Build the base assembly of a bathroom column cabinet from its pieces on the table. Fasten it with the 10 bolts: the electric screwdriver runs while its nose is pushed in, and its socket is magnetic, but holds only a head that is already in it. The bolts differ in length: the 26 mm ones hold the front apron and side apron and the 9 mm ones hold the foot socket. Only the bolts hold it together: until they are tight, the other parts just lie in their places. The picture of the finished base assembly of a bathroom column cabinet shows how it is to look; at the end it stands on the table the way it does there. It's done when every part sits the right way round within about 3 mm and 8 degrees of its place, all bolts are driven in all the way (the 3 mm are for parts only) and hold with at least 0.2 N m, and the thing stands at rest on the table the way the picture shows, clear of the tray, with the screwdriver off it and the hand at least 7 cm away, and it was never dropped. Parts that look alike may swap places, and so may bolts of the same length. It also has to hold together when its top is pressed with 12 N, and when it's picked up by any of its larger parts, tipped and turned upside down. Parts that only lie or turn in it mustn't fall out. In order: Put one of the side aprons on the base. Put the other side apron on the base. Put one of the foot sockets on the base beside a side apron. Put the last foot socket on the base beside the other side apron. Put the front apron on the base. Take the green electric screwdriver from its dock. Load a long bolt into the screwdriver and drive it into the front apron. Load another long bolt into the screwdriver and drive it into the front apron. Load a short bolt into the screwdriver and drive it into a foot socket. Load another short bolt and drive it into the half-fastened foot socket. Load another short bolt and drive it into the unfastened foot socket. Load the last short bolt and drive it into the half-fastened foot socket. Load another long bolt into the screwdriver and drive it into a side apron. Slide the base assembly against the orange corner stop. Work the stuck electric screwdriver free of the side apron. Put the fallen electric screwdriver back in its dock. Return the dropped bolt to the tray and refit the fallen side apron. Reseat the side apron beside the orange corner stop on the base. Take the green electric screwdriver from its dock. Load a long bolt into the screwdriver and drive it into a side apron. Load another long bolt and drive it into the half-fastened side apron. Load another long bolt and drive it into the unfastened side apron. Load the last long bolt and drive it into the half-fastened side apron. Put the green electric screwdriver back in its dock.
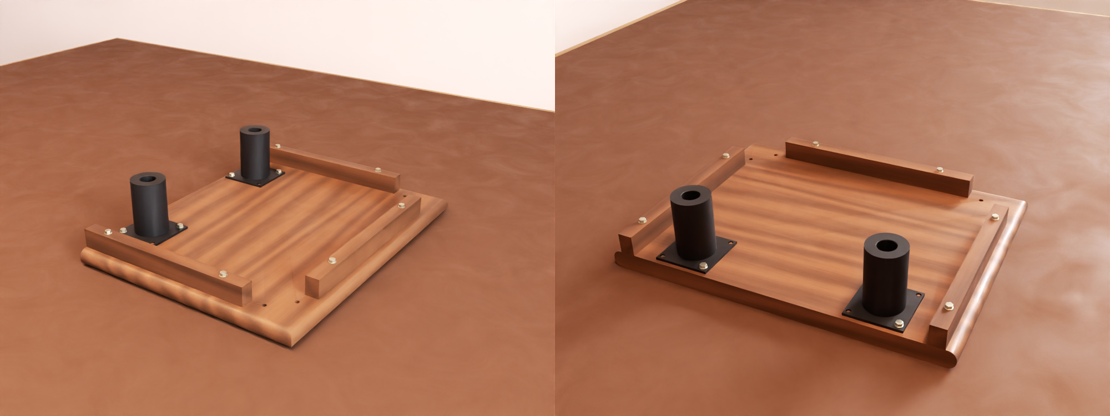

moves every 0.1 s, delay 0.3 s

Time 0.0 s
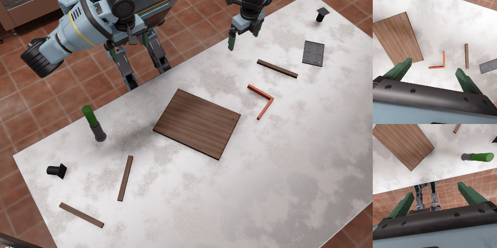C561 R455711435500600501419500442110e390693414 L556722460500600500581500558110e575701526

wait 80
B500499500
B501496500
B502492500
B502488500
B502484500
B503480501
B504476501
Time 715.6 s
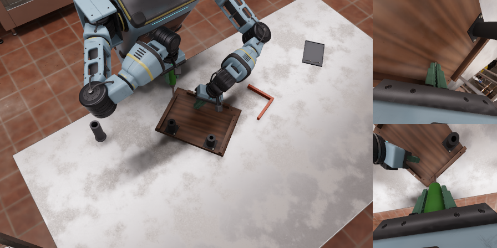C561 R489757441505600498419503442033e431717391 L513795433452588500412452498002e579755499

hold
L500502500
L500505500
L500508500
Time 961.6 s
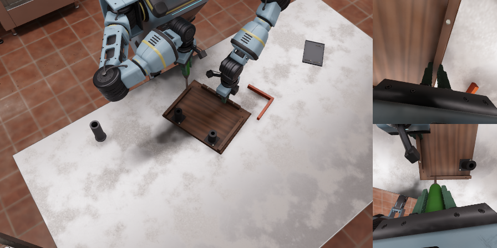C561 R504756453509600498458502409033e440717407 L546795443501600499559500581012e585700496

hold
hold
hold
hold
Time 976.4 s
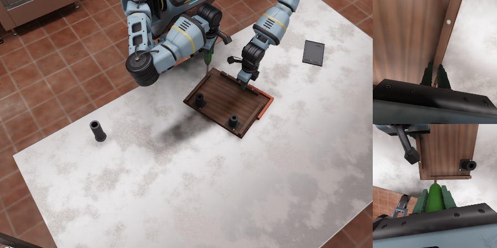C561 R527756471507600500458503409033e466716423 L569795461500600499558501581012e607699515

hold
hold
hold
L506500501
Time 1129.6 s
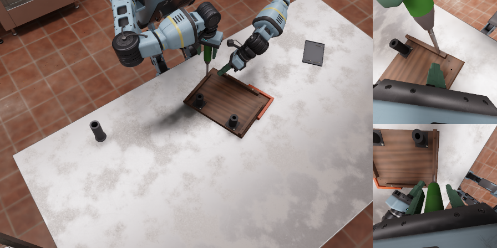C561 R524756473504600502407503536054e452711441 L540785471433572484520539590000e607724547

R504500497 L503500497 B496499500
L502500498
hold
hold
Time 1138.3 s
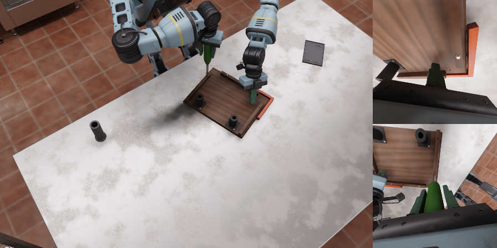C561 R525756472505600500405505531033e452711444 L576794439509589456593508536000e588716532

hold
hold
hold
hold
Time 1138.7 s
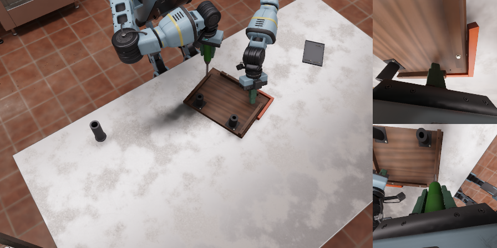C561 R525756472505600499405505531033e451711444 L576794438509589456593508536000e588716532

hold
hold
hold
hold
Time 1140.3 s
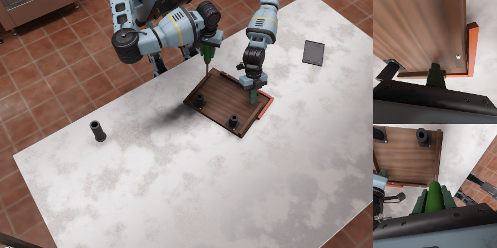C561 R525756472505600499405505531033e451711444 L576794438509589456593508536000e588716532

hold
hold
L500501500
L500502500
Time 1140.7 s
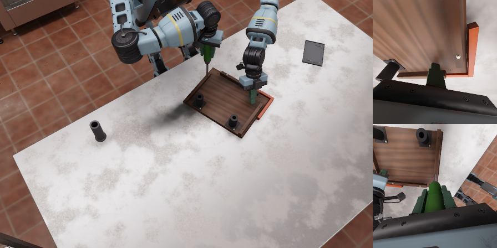C561 R525756472505600499405505531033e451711444 L576794438509589456593508536000e588716532

L500503500
L500503500
L500503500
L500503500
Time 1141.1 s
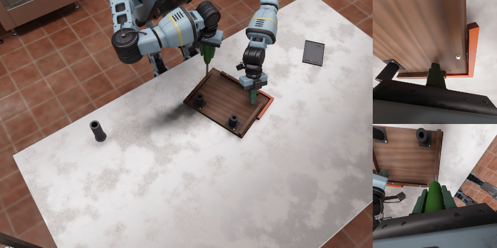C561 R525756472505600499405505531033e451711444 L576794438509589456593508536000e587716532

L500504501
L500505501
L499506501
hold
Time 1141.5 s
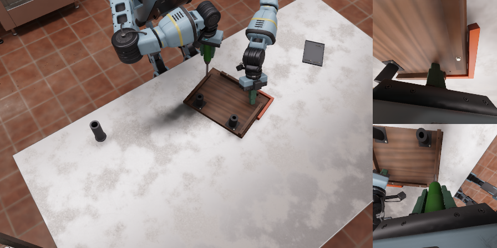C561 R525756472505600499405505531033e451711444 L576795438509589455593508536000e587716532

R500500500500500500500 L500500500500500500500
hold
hold
hold
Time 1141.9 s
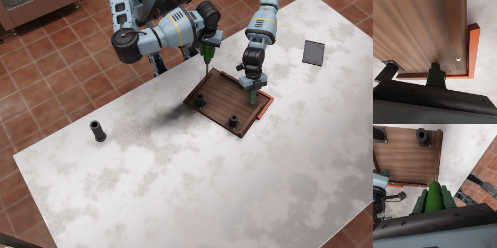C561 R525756472506600499405505531033e451711444 L576795438509589455593508536000e588716532

hold
hold
hold
hold
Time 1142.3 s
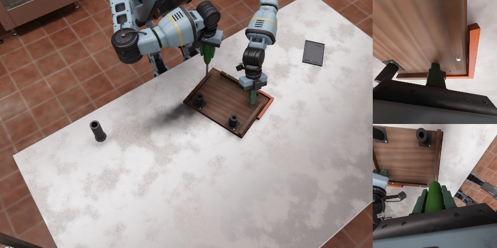C561 R525756472506600499405505531033e451711444 L576795438509589455593508536000e588716532

hold
hold
hold
hold
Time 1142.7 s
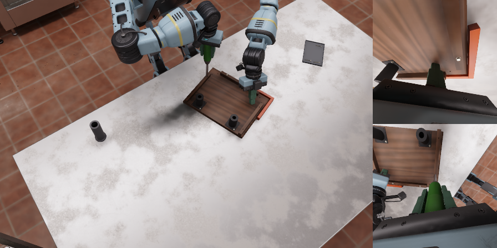C561 R525756472505600499405505531033e451711444 L576795438509589455593508536000e588716532

hold
hold
hold
hold
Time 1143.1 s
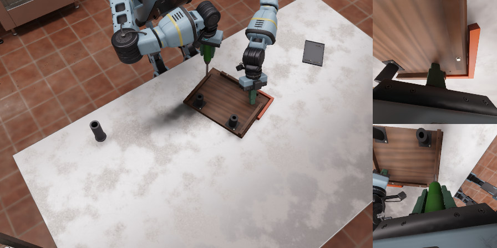C561 R525756472505600499405505531033e451711444 L576795438509589455593508536000e588716532

hold
hold
hold
L500501500
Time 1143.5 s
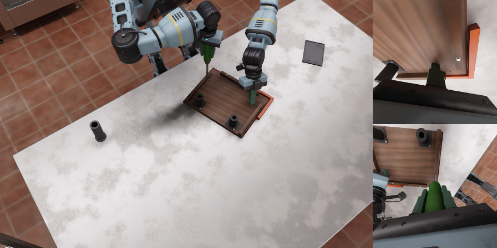C561 R525756472505600499405505531033e451711444 L576795438509589455593508536000e588716532

L500502500
L500503500
L500505500
L500506500
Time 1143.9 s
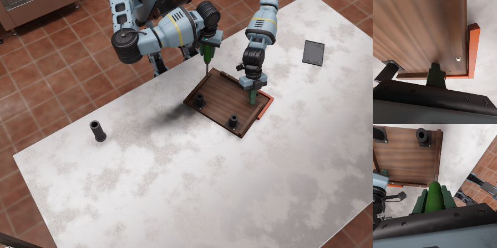C561 R525756472505600499405505531033e451711444 L576795438509589455593508536000e588716532

hold
hold
L500506500501500501500
hold
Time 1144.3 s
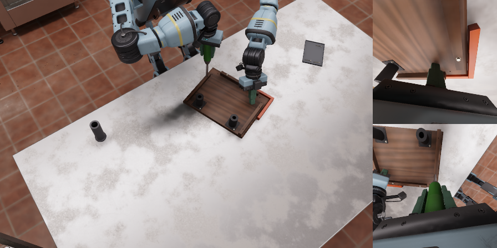C561 R525756473506600499405505531033e451711444 L576795438510589455593508536000e588716532

hold
hold
hold
hold
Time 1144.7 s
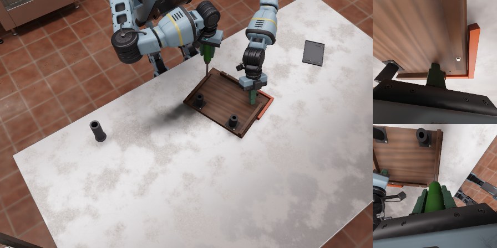C561 R525756473506600499405506531033e451711444 L576795438509589455593509536000e588717532

hold
hold
hold
hold
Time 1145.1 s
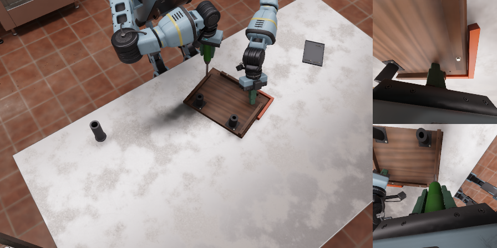C561 R525756473506600499405506531033e451711444 L576795438509589455593509536000e588717532

hold
hold
hold
hold
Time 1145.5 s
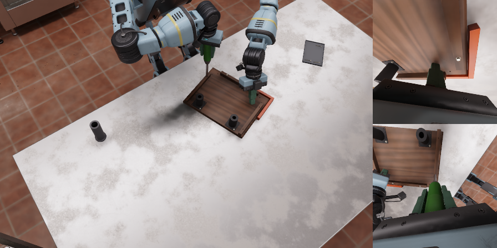C561 R525756473506600499405506531033e451711444 L576795438509589455593509536000e588717532

hold
hold
hold
L499508500
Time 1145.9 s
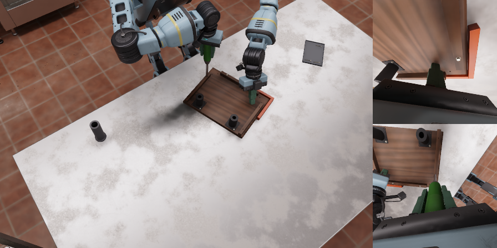C561 R525756473506600499405506531033e451711444 L576795438509589455593509536000e588717532

hold
L499510501
hold
hold
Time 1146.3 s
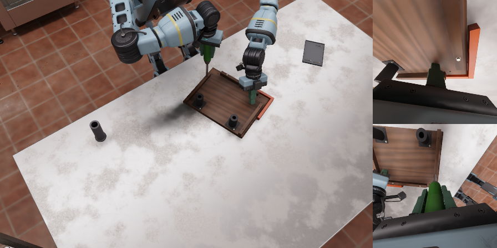C561 R525756473506600499405506531033e451711444 L576795438509589455593508536000e587717532

hold
hold
hold
hold
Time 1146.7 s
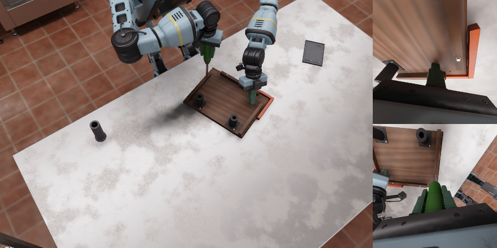C561 R525756473506600499405506531033e451711444 L576795438509589455593508536000e588717532

hold
hold
hold
hold
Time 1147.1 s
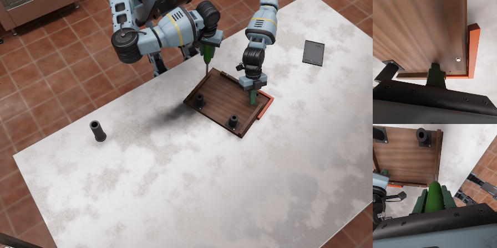C561 R525756473506600499405506531033e451711444 L576795438509589455593508536000e588717532

hold
hold
hold
hold
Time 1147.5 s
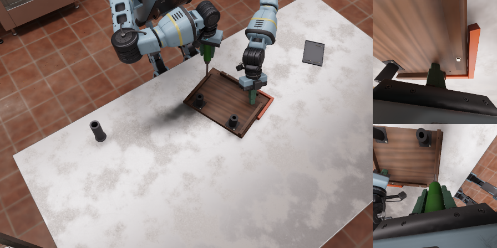C561 R525756473506600499405506531033e451711444 L576795438509589455593508536000e588717532

hold
hold
hold
hold
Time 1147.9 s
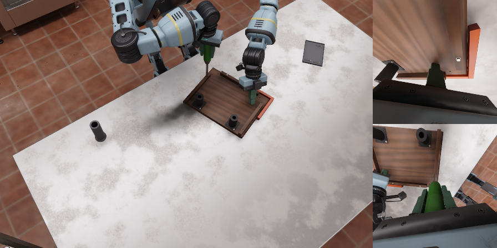C561 R525756473506600499405506531033e451711444 L576795438509589455593508536000e588717532

L499511500
L499512500
L499514500
L499515500
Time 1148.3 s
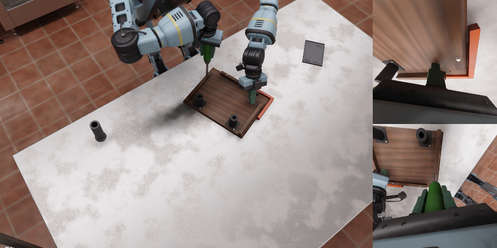C561 R525756473506600499405506531033e451711444 L576795438509589455593508536000e588717532

L499516500
hold
hold
hold
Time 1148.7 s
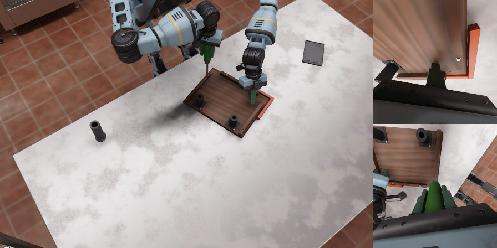C561 R525756473506600499405506531033e451711444 L576795438510589455593508536000e587717532

hold
hold
hold
hold
